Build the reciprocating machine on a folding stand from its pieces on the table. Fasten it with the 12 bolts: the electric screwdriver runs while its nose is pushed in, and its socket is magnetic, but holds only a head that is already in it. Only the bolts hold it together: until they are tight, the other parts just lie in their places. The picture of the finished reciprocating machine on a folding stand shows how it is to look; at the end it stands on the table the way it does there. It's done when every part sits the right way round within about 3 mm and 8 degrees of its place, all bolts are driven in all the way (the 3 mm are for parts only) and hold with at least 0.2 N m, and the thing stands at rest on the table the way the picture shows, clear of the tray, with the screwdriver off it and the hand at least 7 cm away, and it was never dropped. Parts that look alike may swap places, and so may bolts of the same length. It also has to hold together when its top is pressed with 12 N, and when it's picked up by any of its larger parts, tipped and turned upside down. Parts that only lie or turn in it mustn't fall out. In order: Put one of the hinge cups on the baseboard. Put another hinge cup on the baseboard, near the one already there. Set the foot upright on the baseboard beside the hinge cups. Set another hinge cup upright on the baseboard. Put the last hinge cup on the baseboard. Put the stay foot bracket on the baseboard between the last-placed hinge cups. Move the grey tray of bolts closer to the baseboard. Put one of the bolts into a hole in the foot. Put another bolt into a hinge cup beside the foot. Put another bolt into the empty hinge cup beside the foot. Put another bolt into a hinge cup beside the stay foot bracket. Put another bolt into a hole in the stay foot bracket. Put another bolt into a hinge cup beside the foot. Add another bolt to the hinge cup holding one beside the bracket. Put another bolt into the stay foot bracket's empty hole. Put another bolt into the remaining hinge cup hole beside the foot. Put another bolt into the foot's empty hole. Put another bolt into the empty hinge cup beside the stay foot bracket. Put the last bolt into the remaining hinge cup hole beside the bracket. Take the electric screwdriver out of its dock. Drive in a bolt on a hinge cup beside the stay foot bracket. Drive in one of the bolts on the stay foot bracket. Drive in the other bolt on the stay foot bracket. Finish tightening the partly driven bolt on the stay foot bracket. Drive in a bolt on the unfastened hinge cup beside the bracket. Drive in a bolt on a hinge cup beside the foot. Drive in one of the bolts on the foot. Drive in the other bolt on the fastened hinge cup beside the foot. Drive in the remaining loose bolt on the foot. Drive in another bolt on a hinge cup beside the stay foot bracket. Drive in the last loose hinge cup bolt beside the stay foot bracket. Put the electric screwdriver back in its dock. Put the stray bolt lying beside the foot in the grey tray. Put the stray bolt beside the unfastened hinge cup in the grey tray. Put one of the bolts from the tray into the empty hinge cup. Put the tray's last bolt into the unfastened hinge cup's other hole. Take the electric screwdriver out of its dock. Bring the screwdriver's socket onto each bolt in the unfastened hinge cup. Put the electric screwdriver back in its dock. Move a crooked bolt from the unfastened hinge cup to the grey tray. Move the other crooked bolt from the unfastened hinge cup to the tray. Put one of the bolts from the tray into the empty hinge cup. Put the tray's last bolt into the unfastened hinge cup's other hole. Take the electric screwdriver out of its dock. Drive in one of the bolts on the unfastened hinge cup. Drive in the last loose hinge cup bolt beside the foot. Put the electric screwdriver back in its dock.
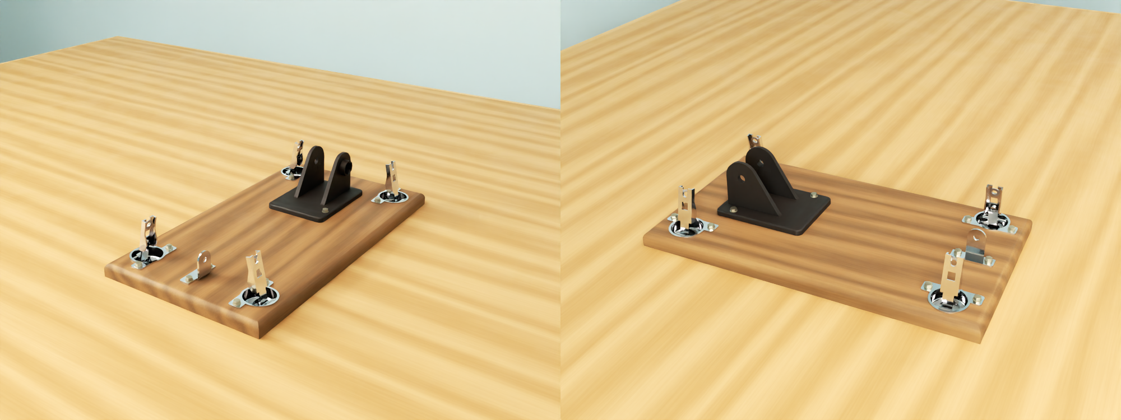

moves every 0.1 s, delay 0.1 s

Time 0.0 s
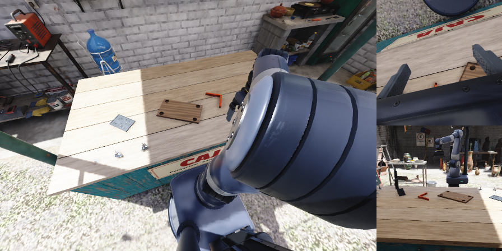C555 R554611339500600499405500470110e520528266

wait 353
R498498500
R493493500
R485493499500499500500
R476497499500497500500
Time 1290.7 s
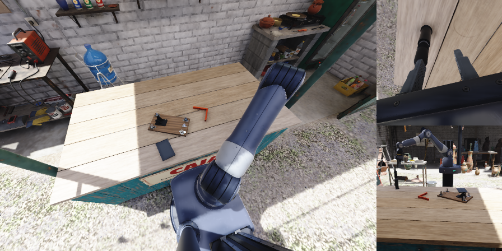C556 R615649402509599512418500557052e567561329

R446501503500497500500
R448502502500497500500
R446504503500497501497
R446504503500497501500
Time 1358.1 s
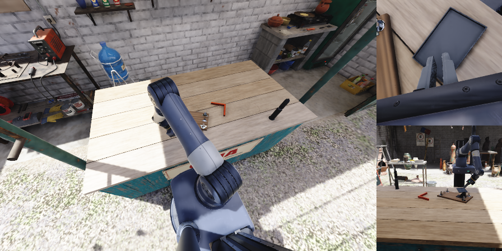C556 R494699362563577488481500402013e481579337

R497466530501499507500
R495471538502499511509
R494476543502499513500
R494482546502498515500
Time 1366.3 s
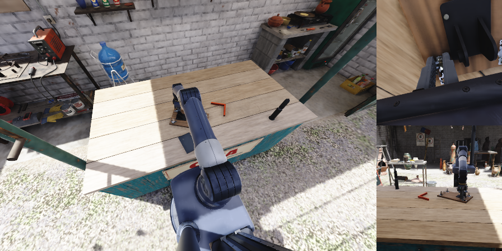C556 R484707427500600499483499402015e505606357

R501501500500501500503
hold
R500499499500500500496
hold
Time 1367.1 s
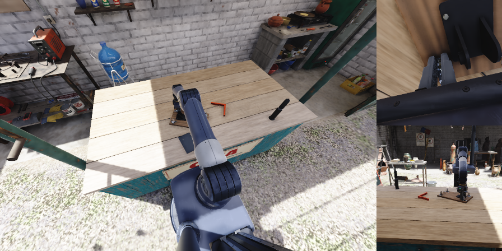C556 R484708427501600500481500402010e505607357

R501499500
hold
R500499499500500501497
R500499499500500501505
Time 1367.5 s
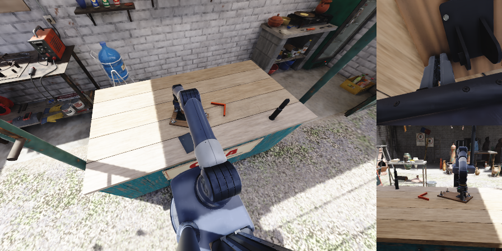C556 R484708427501600500481500402007e505607357

R501499500501500500500
hold
hold
hold
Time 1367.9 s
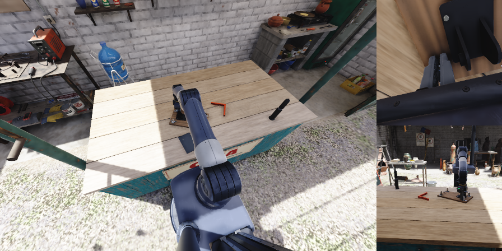C556 R484708427500600500481500402007e505607357

hold
hold
hold
hold
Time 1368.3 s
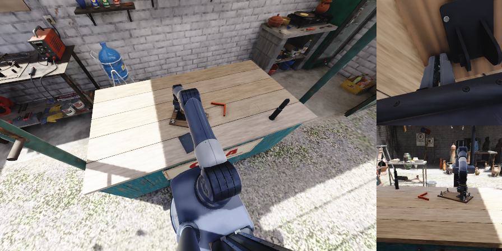C556 R484709427500600500481500402007e505607357

R500499499500500501500
R501499500501500505500
R501499500503500508500
R501498500502500509500
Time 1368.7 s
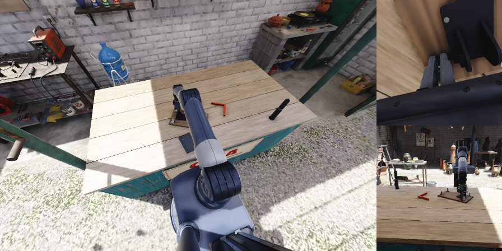C556 R484709427497600500481499402007e506606357

R501497499501500508500
R500497499501500506500
R500496499
R500495500
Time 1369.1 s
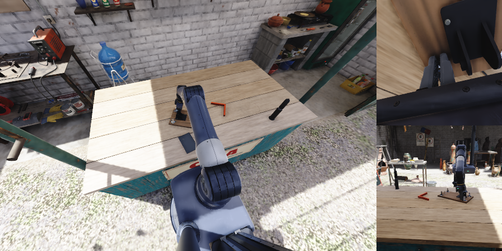C556 R484708427486599502481499402007e509602358

R500495500
hold
R500498499500500501505
R500500499500500500505
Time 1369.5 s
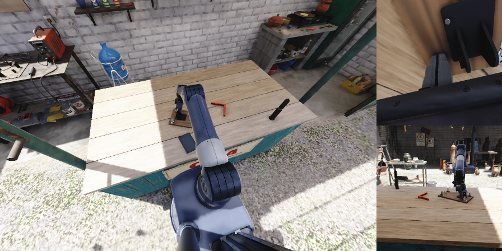C556 R484707427485599503481500402002e509601358

hold
R500499499500500500490
hold
hold
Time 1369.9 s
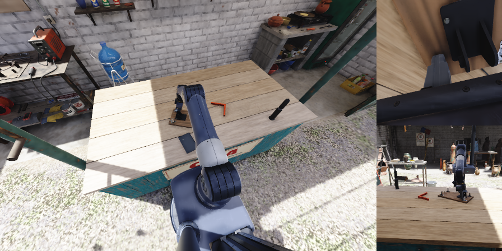C556 R483707427485599503481500402000e509601358

hold
hold
hold
hold
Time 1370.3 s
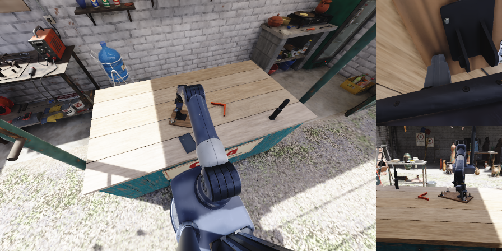C556 R483707427485599503481500402000e509601358

hold
hold
hold
hold
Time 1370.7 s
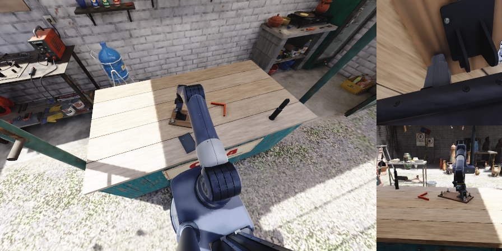C556 R483707427485599503481500402000e509601358

hold
hold
hold
hold
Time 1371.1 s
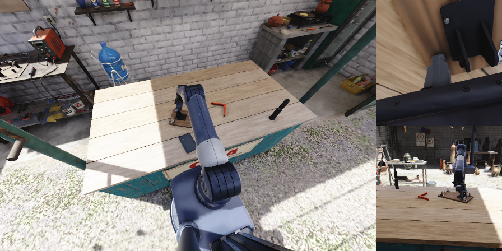C556 R483707427485599503481500402000e509601358

hold
hold
hold
hold
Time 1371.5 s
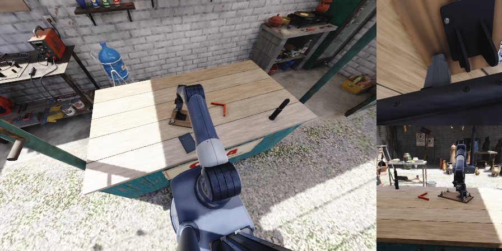C556 R483707427485599503481500402000e509601358

hold
hold
hold
hold
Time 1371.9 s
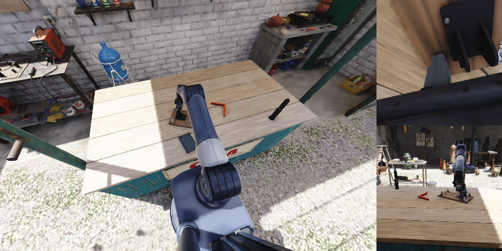C556 R483707427485599503481500402000e509601358

hold
hold
hold
hold
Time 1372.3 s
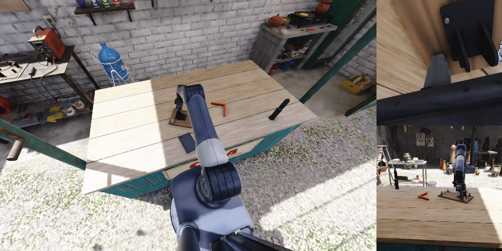C556 R483707427485599503481500402000e509601358

R501498499
R501496499
R501493500
R501491500500500500526
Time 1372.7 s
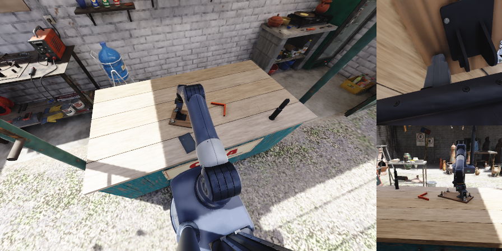C556 R483706427485599503481500402000e509601357

R501490499500499498500
R502490499499497494500
R501490499499496492500
R501491499499496493500
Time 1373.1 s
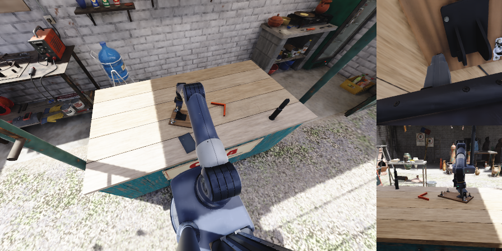C556 R484702427489599502483500401000e508599357

R502492499500497494500
R502493499500497494500
R501495499499498496500
hold
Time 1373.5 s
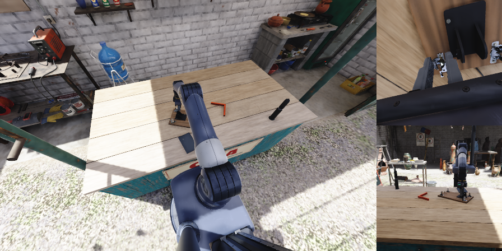C556 R485699427499600501488501401026e506598356

hold
R500499499
hold
hold
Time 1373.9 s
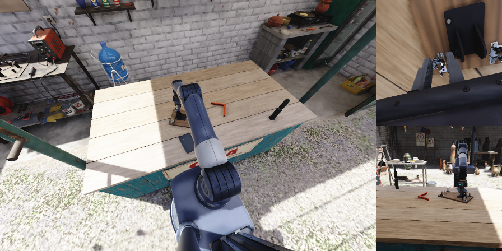C556 R485699427500600500489500401026e505599356

hold
hold
hold
hold
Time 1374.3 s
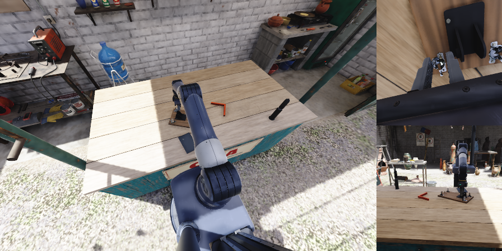C556 R484699427500600500489500401026e505599356

hold
hold
hold
hold
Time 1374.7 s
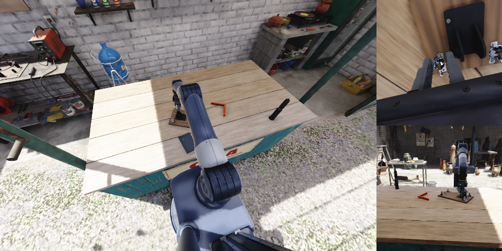C556 R484699427500600500489500401026e505599356

hold
hold
hold
hold
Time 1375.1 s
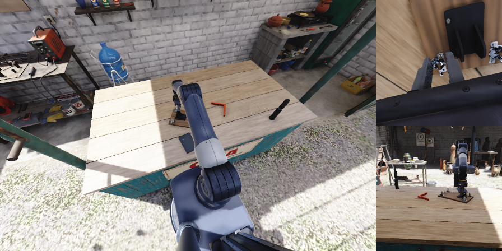C556 R484699427500600500489500401026e505599356

hold
hold
hold
hold
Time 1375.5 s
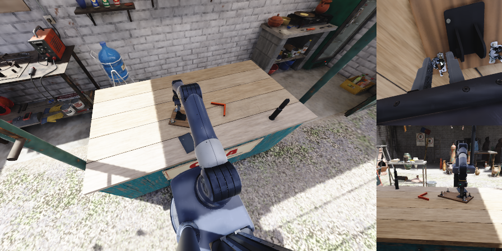C556 R484699427500600500489500401026e505599356

hold
hold
hold
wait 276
R500499499500502500496
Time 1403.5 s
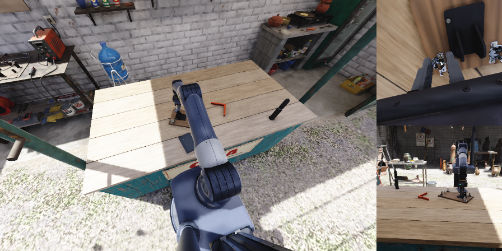C556 R484699427500600500489500401026e505599356

R499500500500508500500
R498501500500513500496
R498501499500514500500
R498501499501514500496
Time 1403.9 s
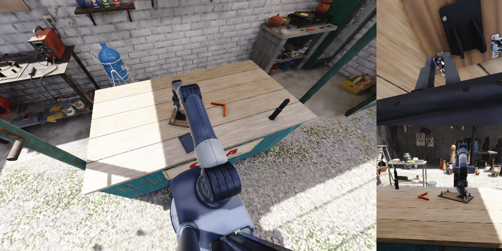C556 R484699427500600500475500403018e505600356

R498502500501515500500
R497501500500515500497
R497501500500514501500
R498502500500512501500
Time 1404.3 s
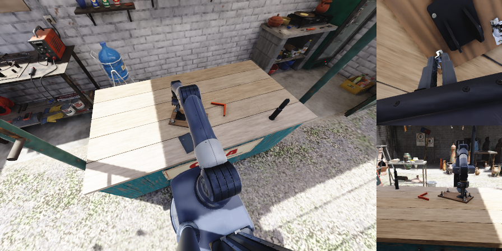C556 R482700427501600500455500411011e504601356

R500504499500507500500
R501504499
R501505499
R501505499
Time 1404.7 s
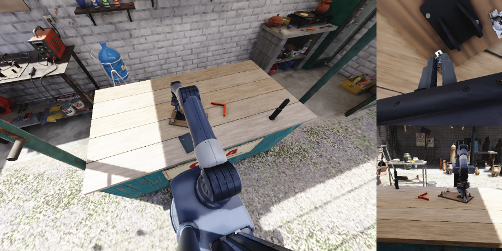C556 R482703427501600500447500415011e504603356

R500505499
R500504500
R501505500
R501505499
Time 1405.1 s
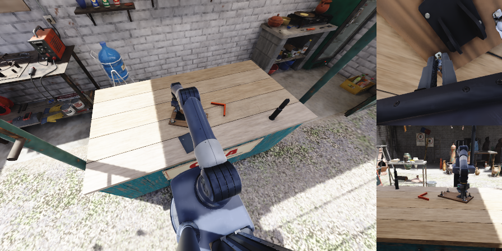C556 R482705427500600500447500415011e504604357

R500505499
R500504499
R501504499
R501503500
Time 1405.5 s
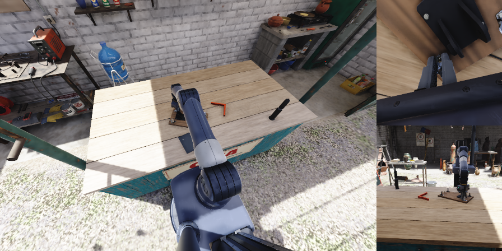C556 R482707427500600500447500415011e504606357

R501502500
R501502499
hold
hold
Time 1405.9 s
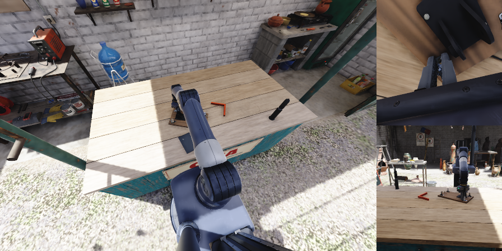C556 R482709427500600500447500415011e504608357

R500500499
hold
hold
hold
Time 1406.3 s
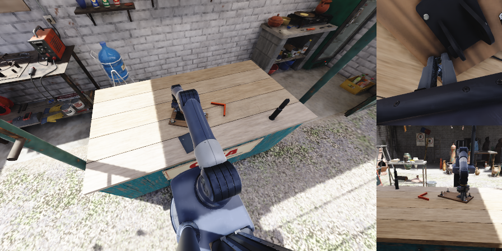C556 R482709427500600500447500415011e504608357

hold
hold
hold
hold
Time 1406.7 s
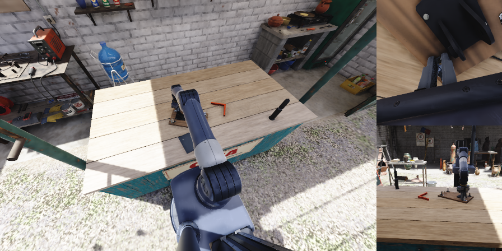C556 R482709427500600500447500415011e504608357

hold
hold
hold
hold
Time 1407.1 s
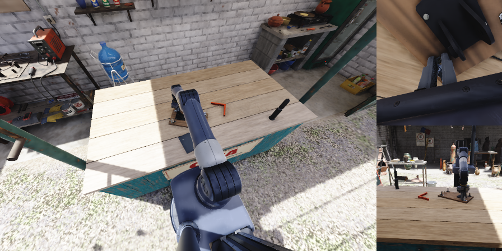C556 R482709427500600500447500415011e504608357

hold
hold
hold
hold
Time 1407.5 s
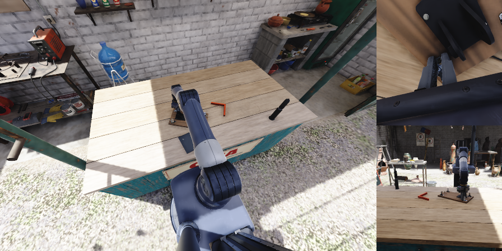C556 R482709427500600500447500415011e504608357

hold
hold
hold
hold
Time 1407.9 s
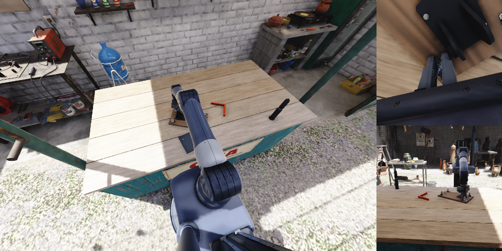C556 R482709427500600500447500415011e504608357

hold
hold
hold
hold
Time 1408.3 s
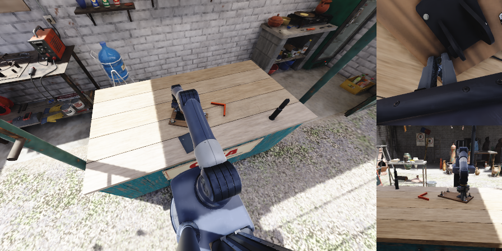C556 R482709427500600500447500415011e504608357

hold
hold
hold
hold
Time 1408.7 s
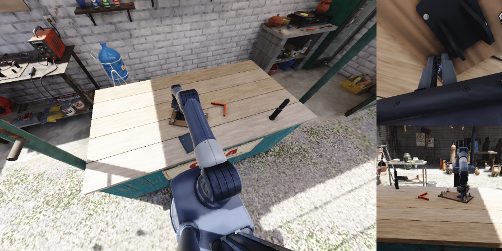C556 R482709427500600500447500415011e504608357

R501499499500500500497
R501499499500500500504
R501499499500500500504
hold
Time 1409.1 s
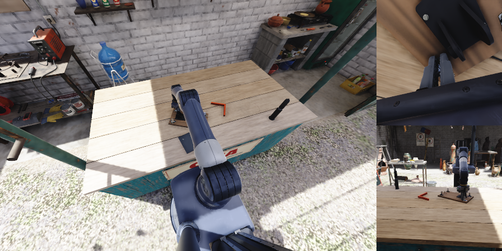C556 R482709427501600500447500415007e504608357

R500499499500500500504
hold
hold
hold
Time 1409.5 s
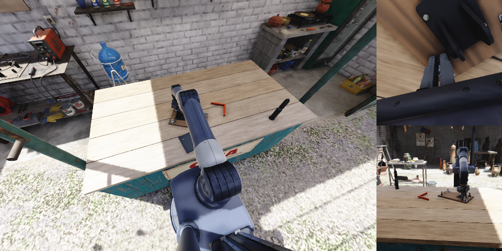C556 R482709427501600500447500415007e504608357

R501499500
hold
hold
hold
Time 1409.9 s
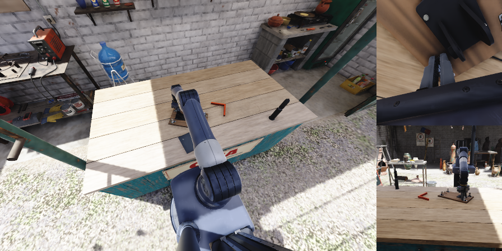C556 R482709427501600500447500415007e504608357

hold
hold
hold
hold
